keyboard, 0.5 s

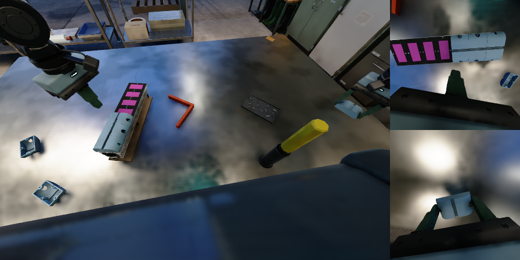R 608 392 338, 0 100 1, -55 0 84, 76. L -302 298 276, 1 100 0, -36 1 -93, 0. Base. Camera 1210, 0 85 52, 100 0 0

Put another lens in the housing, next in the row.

R> a94 r36 s13 x10
